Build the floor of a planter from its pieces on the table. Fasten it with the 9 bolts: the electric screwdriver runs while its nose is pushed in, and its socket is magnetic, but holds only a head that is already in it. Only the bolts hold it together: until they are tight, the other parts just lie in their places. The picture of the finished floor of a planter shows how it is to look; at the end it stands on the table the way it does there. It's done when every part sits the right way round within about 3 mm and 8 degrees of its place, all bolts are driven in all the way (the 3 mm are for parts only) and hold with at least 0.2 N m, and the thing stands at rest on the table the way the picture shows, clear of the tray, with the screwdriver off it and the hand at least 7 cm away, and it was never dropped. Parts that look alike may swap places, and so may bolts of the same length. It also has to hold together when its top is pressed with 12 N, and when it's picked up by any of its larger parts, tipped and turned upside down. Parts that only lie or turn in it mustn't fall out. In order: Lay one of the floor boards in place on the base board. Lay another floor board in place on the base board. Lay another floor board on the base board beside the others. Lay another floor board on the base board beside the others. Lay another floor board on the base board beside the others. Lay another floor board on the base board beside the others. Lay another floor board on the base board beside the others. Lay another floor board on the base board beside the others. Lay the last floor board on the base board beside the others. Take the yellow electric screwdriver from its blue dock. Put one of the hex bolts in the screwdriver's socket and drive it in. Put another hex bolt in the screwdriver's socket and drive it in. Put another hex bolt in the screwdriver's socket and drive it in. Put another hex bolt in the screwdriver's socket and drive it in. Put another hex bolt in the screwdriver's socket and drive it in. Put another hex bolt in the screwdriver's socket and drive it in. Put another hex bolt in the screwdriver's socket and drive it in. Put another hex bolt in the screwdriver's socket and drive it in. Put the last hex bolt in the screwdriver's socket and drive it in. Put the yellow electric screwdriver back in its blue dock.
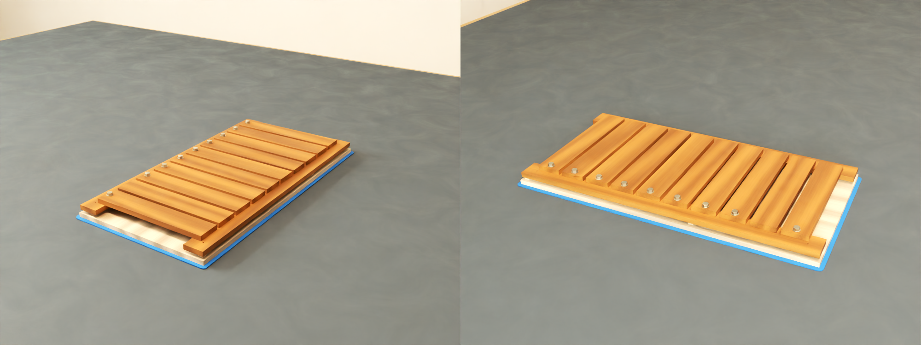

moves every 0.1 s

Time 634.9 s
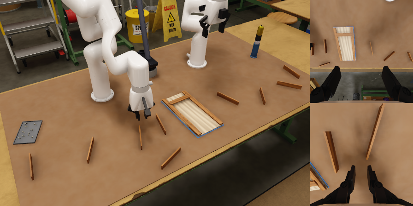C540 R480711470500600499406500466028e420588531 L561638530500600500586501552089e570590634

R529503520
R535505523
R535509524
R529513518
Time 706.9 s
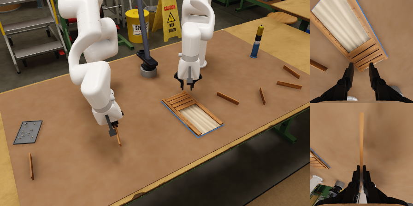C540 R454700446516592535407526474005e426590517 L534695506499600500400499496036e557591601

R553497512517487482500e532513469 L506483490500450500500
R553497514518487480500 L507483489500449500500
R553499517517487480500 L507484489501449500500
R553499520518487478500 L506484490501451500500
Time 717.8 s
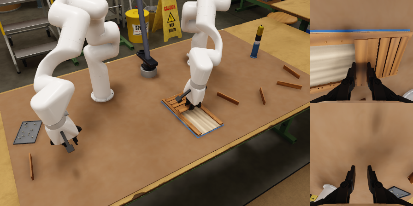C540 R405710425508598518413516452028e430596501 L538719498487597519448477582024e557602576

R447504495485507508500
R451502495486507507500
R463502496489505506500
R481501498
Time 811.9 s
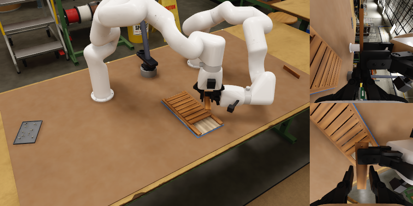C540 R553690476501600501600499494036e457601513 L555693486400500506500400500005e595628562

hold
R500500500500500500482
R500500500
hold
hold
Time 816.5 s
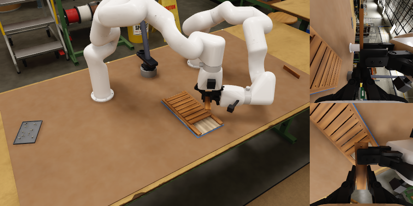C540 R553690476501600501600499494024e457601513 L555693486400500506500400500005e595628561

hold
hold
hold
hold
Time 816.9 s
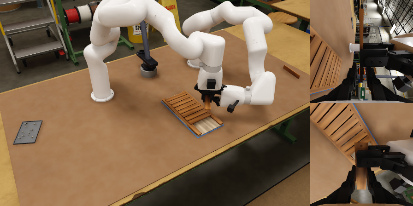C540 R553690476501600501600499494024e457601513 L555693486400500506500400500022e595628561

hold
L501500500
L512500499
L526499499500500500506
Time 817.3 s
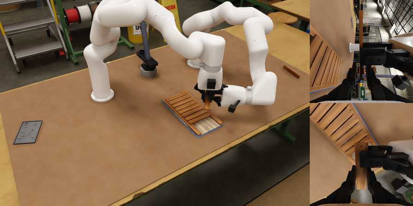C540 R553690476501600501600499494024e457601513 L558693486400500506500400500022e595629561

L540501499
R500501500500501500500 L544502501501500498500
R500508499502509501500 L546504510502500494500
R500518499504520503500e512508498 L546503520502500490500
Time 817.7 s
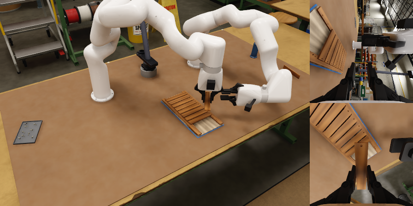C540 R553692476500600502599501485024e457601512 L577694488400506506494400499028e601633563

R499529498506530506500 L542506528502500487500
R500533499506537507500 L540507534503499484500
R499534497505540509500 L538507536503499483500
R500535498505540510500 L537506536503499483500
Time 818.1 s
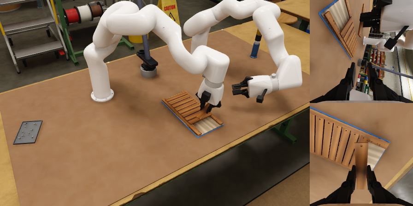C540 R553706475492599513576514436024e465608510 L593697503404528505472404494028e602624570

R501533498503532509500 L538508536504499483500e492477513
R501530498502523507500 L538508535504499483500
R502524499501513504500 L540508535503499482500
R501518500 L542507536503498482500
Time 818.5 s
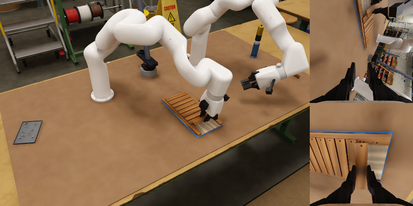C540 R554718475488597519553522418024e472616507 L610700518414550505450414488028e599615576

R501510500500501500500 L541505536503498482500
L540504537503498482500
L537504536502498483500
L540503538502497482500
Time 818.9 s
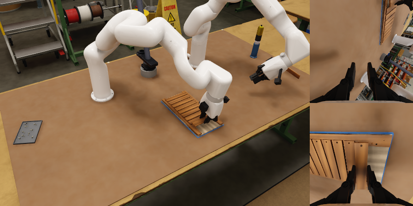C540 R554719475488597519552522418024e473617506 L627702534429570503431430483028e596607583

R500500500 L539505536502497483500
L537507535502497483500
L538508535502496483500
L540506534502496482500
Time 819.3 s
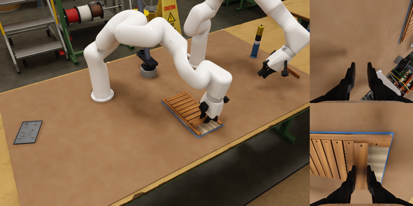C540 R554719475488597519552522418024e473617506 L641704547445583502419446477028e592601590

L540506535502496482500
L538507535501496483500
L540507537501496483500
L540505536500496483500
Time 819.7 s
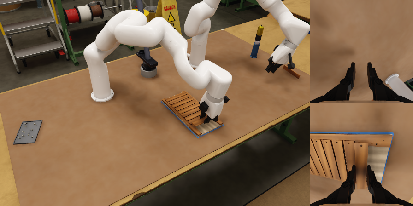C540 R554719475488597519552522418024e473617506 L660707565469595501409471470028e590598595

L540505535500496483500
L541506537500495482500
L539508536500495482500
L538508536499495483500e501500503
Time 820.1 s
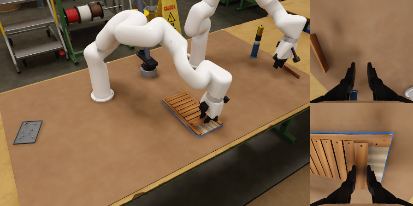C540 R554719475488597519552522418024e473617506 L677710580493600500407494464028e590596599

L525506524499497489500
L510503509
hold
R500500500
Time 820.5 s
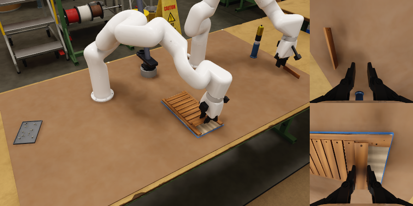C540 R554719475488597519552522418024e473617506 L681711585500600499408500462028e590597599

hold
hold
hold
hold
hold
L500500500
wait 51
R500501500 L501500501
R499503500 L510502507
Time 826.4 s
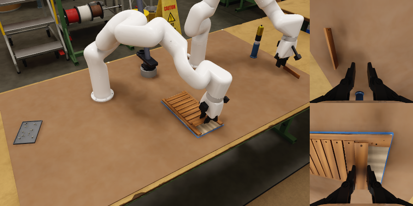C540 R554720475488597519552522418024e473617506 L681711585500600499407500462028e590597599

R499506501501500499500 L520505515
R499507501 L530506523500501500500
R500506501 L535506524
L533510522
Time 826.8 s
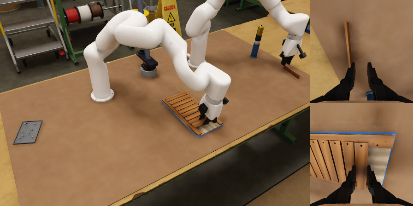C540 R554722475489597520552523418024e473618506 L694713594500600500407500463028e598602597

R500501500500500500514 L526516519
R500500500500500500507 L514521511
L504523504500500499490
L500522499
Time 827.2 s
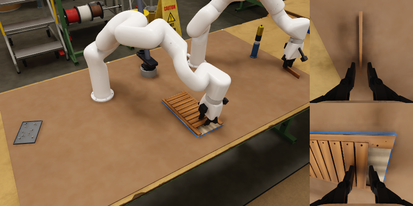C540 R554722475489597519553522418032e473618506 L699722598500600500407500463026e607608596

R500500500 L500517500
L501508501
hold
hold
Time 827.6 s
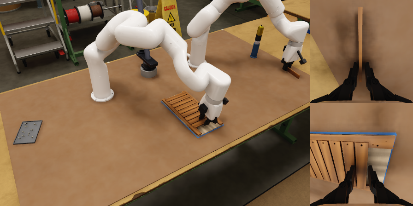C540 R554722475489597520553523418031e473618506 L699725598500600500407500463018e608610596

L500500500500500500482
L500500500
hold
hold
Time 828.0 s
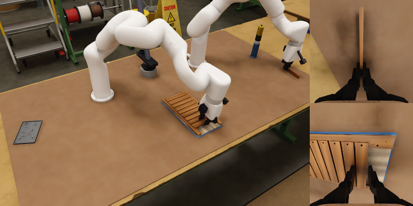C540 R554722475489597520552523418031e473618506 L699725598500600500407500463005e608610596

hold
hold
R500499500
R500493500
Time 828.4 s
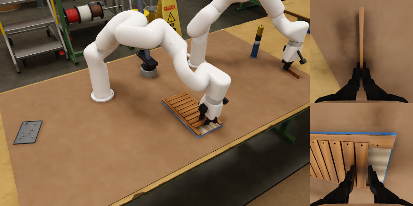C540 R554722475489597520552523418031e473618506 L699725598500600500407500463004e608610596

R499487499
R500488499
L500498500
L500490500
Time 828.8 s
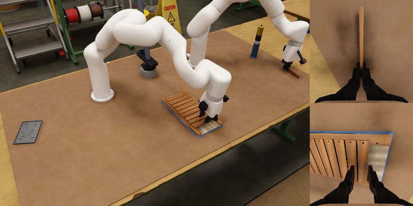C540 R553718475489597520552522418031e472616506 L699725598500600500407500463004e608609596

L501480500
L501473500
L500474500
L500484500
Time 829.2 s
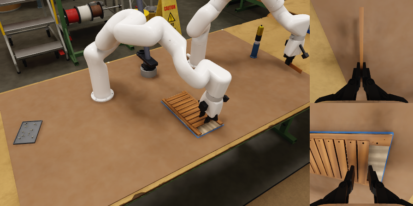C540 R553718475489597520553523418031e472616506 L699715598501600500407501463004e604606597

L500494500
hold
hold
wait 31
R500495500500501500500 L500495500
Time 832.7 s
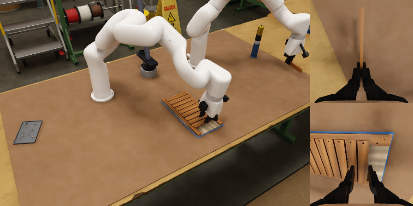C540 R553718475489597520553523418031e472616506 L699714598500600500407500463004e604605598

R499483500500502500500 L500483500
R501469498498508501505 L496471496498500502500
R503458496494523502500 L482469486495498505500
R504457496491537503500 L467476477493497508500
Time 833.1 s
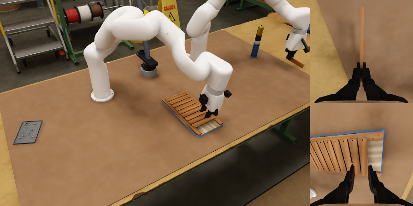C540 R554707474490598518538520410033e469612508 L696705596498600496407496462004e599601600

R505459494489546503500 L458485469491497510500
R504468494490548503500 L455494466490496512500
R505472494490550501500 L454500463490496512500
R506473493491547499500 L455501463490496512500
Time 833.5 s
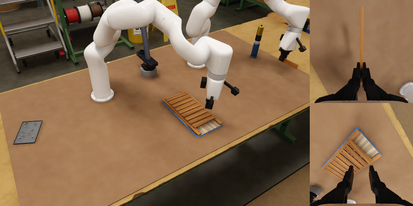C540 R556692471496600507471506405036e465606515 L678701582484597482411478459004e592596603

R505477494492542499500 L454500463490496512500
R503483495494532499500e498496511 L454499464490496512500
R502491498497517499500 L455497463490496512500
L455498464490496512500
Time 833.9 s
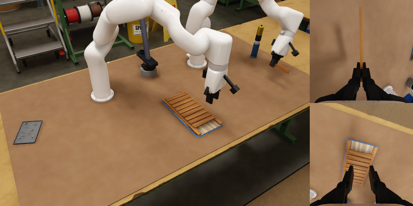C540 R557684470500600500431500428036e464604519 L659701566469590468419458459004e586594605

L456496465490497512500
L456496467490497513500
L455495466491497513500
L454496465491497513500
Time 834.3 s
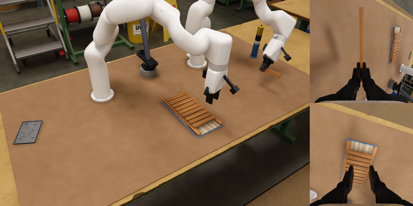C540 R557685470500600500431500428036e464604519 L640699551456577454431438462004e582592607

L455497464491497512500
L456498465491497513500
L456498465491497513500
L456498466491497513500
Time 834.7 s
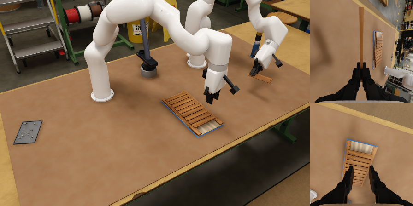C540 R557685469500600500431500428036e464604519 L622697536445562443445422469004e580592606

L456499467491497513500
L456499467491497513500
L455499467492498513500
L457497467492498513500
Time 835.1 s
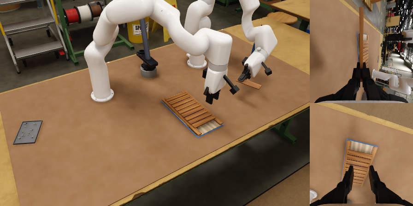C540 R557685469500600500431500428036e464604519 L603697521438543435462410477004e580592602

L458497467492498513500
L456497466492499514500
L456498467491498514500
L456498467491498513500
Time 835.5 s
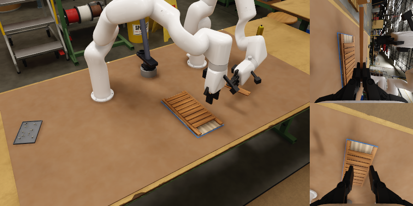C540 R557685470500600500431500428036e464604519 L585695507432522430480403488004e582595595

L455498466492499513500e502511474
L457496465493499511500
L459496467495499509500
L463496468496499507500
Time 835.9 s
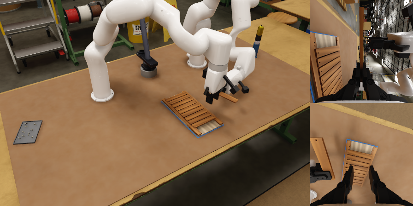C540 R557685470500600500431500428036e464604519 L567694493431504428496400498004e583600585

L466495469
L469496471499500501500
L472495473
L481497480
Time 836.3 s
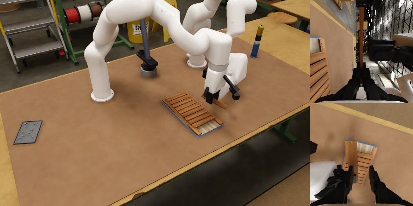C540 R557685470500600500431500428036e464604519 L554692480431500428500400500004e580602580

L490497488
L497499496
hold
hold
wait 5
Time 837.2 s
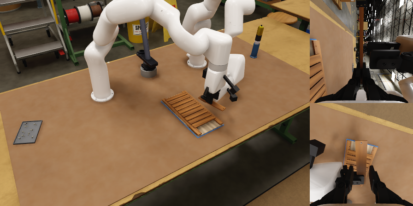C540 R557685469500600500431500428036e464604519 L551691477431500428500400500004e579602579

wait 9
R500501500
R501505500
R501509500500500499500
R500510500
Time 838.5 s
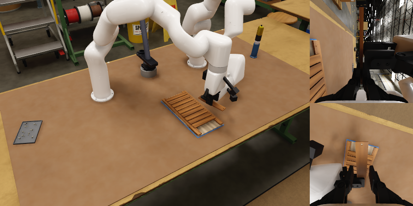C540 R557687470500600500431500428036e465605519 L551691477431500428500400500004e579602579

R500505499
R500502500
hold
hold
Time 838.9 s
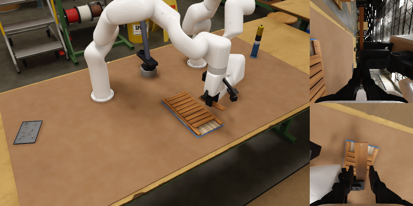C540 R557688469501600500431500428036e465605519 L551691477431500428500400500004e579602579

R501499500500500500482
hold
hold
hold
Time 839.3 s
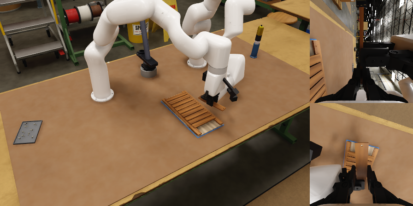C540 R558688469501600500431500428025e465605519 L551691477431500428500400500004e579602579

hold
hold
hold
R500500500500500500493
R500500500500500500504
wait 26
L500500500500500500516
hold
